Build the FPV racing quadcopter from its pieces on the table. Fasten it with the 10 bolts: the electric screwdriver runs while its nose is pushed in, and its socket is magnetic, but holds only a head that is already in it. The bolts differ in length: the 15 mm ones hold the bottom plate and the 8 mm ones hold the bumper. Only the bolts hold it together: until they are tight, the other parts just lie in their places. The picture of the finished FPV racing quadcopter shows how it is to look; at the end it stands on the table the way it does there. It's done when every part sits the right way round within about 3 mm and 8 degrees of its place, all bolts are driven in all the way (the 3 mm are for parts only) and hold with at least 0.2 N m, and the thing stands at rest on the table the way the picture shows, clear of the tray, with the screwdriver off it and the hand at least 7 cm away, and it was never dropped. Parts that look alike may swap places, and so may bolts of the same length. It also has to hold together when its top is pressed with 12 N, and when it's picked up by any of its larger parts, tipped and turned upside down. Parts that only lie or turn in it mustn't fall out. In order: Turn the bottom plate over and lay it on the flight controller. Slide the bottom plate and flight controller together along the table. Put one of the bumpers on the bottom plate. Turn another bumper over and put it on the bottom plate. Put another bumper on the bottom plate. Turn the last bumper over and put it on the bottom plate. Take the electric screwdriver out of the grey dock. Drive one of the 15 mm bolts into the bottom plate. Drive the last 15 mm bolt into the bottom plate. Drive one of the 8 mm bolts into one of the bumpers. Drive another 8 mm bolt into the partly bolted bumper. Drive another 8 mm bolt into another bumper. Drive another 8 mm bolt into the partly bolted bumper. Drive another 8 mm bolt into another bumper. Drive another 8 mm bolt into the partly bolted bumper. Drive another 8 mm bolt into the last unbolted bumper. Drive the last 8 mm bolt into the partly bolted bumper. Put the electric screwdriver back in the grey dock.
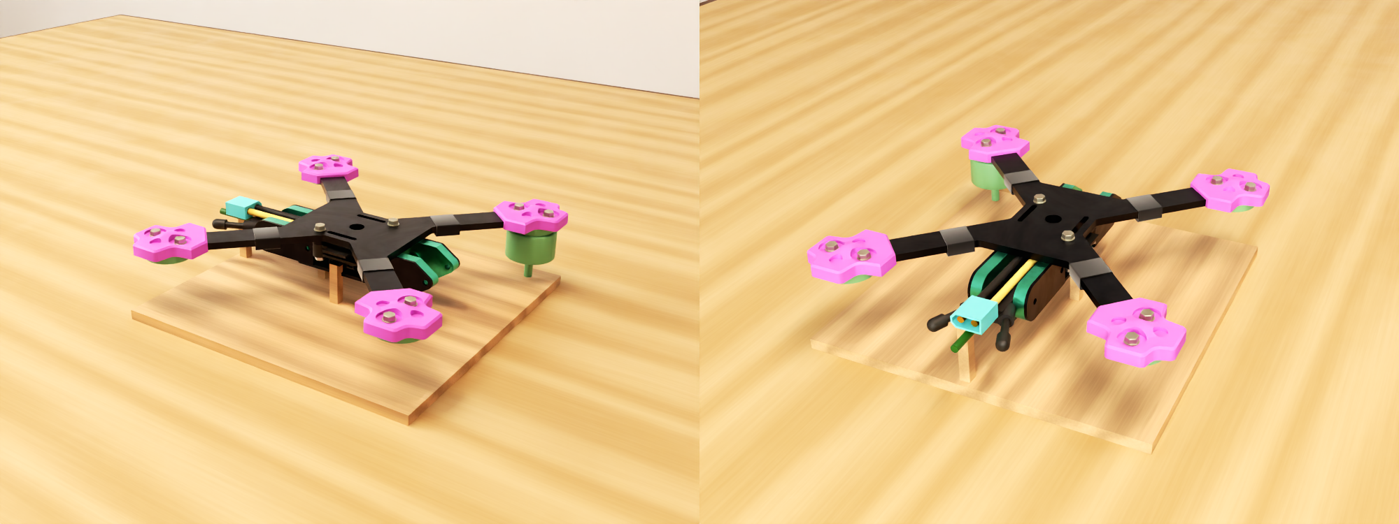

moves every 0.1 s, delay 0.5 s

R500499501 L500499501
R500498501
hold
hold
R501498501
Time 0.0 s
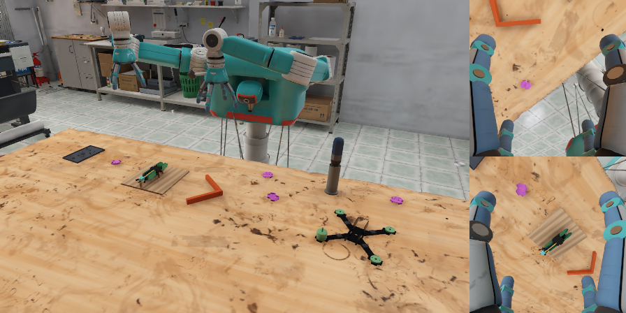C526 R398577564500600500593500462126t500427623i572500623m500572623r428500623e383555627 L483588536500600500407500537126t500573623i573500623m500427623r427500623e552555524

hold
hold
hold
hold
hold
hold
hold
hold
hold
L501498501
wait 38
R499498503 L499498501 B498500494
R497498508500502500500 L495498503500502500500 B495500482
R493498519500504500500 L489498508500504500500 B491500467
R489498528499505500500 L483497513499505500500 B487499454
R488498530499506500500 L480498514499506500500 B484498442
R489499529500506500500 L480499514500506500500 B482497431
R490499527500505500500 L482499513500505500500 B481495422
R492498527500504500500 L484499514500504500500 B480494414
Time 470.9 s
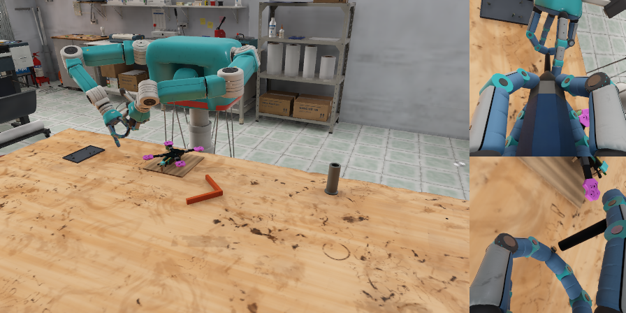C526 R384638575557574464447500415000t500495611i575500622m500506611r424500622e312569646 L400614557451568555484431571027t500520622i521500622m500480622r480500622e496572547

Li464502474m498536474r535502475
Li464502474m498536474r535502475
Li464502474m498536474r535502475
Li464502474m498536474r535502475
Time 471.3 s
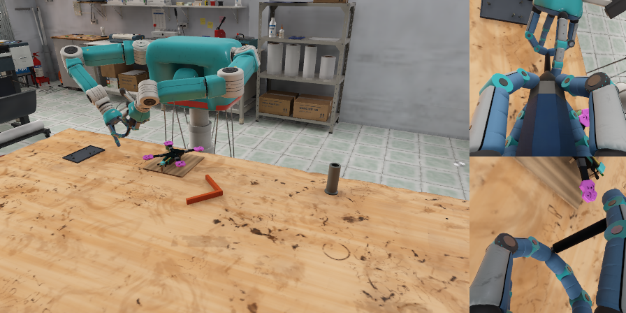C526 R384637575557574464447500415000t500495611i575500622m500506611r424500622e312569646 L400614557451568555484431571027t500520622i521500622m500480622r480500622e496572547

Li464502474m498536474r535502475
Li464502474m498536474r535502475
Li464502474m498536474r535502475
Li464502474m498536474r535502475
Li464502474m498536474r535502475
Li464502474m498536474r535502475
Rt500511491i501500499m500483484 Li464502474m498536474r535502475
Rt500515485m500477475r499500500 L500498502i464502474m498536474r535502475
Rt500516484m500476474 Li464502474m498536474r535502475
Rm500475473r501500500 L500499502i464502474m498536474r535502475
Rr501500500 L499499502501498499500t500475484i464502474m498536474r535502475
L499499503510486489500i464502474m498536474r535502475
Rt500517484 L500498503519473477500i465502474m498536474r535502475
L500498502524465472500i464502474m498536474r535502475
L500498502526463470500i464502474m498536474r535502475
Rm500475472 L501498501526463470500i464502473m498536473r535502474
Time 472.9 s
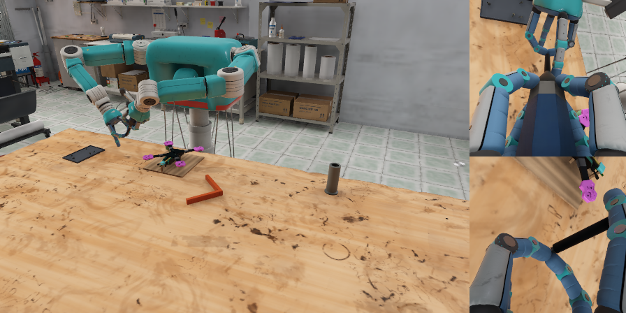C526 R384637575557574464447500415000t500495611i576500622m500506611r424500622e312569646 L400614557451568555484431571027t500520622i521500622m500480622r480500622e496572547

L500498501526463470500i464502474m498536474r535502475
L500498501525464471500i464502474m498536474r535502475
L500497501525465471500i464502474m498536474r535502475e495483502
L500497501525465471500i464502474m498536474r535502475
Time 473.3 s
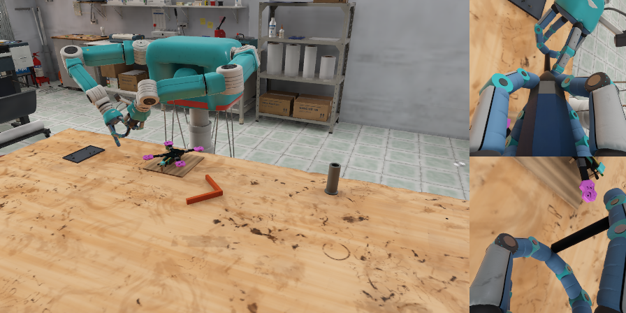C526 R384637575557574464447500415000t500495611i576500621m500506612r424500622e312569646 L400614557451568555439429534027t500520622i521500622m500480622r480500622e495568547

L500497501521470475500i464502474m498536474r535502475
L501499502504494495500i464502474m498536474r535502475
L500498501488517515500i464502474m498536474r535502475
L501498501488518515500i464502474m498536474r535502475
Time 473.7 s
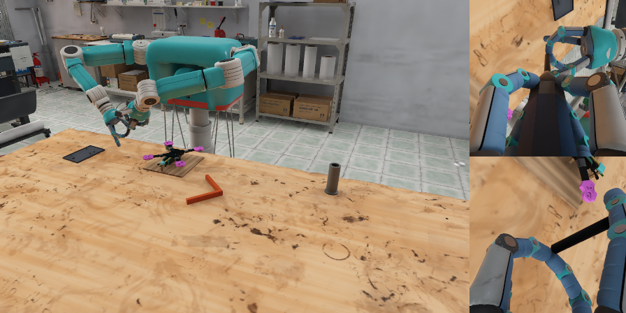C526 R384637575557574464447500415000t500495611i576500621m500506612r424500622e312568646 L400614557452568555412462470027t500520622i521500622m500480622r480500622e494561547

L501497501495508506500i464502474m498536474r535502475
Li464502474m498536474r535502475
Li464502474m498536474r535502475
Li464502473m498536473r535502474
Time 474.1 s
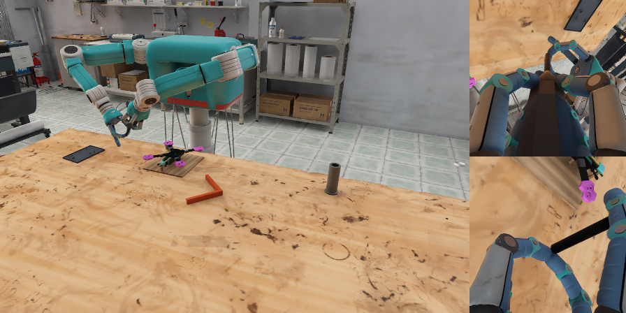C526 R384637575557574464447500415000t500495611i576500621m500506612r424500622e312568646 L400614557452569554418486445027t500520622i521500622m500480622r480500622e494560547

Li464502473m498536473r535502474
Li464502474m498536474r535502475
Li464502474m498536474r535502475
Li464502473m498536473r535502474
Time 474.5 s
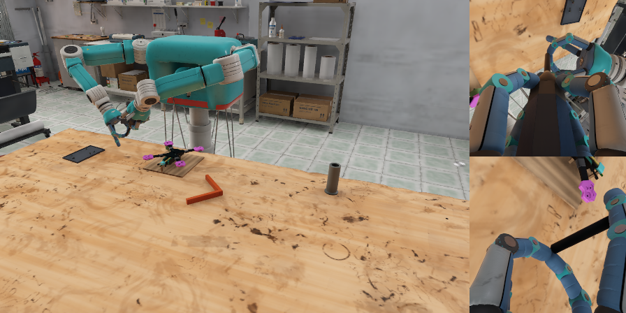C526 R384637575557574464447500415000t500495611i576500621m500506612r424500622e312568646 L400614557452569555414474456027t500520622i521500622m500480622r480500622e494561547

Li464502473m498536473r535502474
Li464502473m498536473r535502474
R501499501t500513488m500480480 Li464502473m498536473r535502474
Rt500505496m500492494 Li464502473m498536473r535502474
Rt500499500m500501500 Li464502473m498536473r535502474
Rt500498500m500502500 Li464502473m498536473r535502474
Rt500496500m500504500 Li464502473m498536473r535502474
Rt500495500m500505500 Li464502473m498536473r535502474
Rt500494500i509500495r490500495 Li464502473m498536473r535502474
Ri512500494m500503500r488500494 Li464502473m498536473r535502474
Rt500499500i515500491r488500493 Li464502473m498536473r535502474
Ri512500492r489500492 Li464502473m498536473r535502474
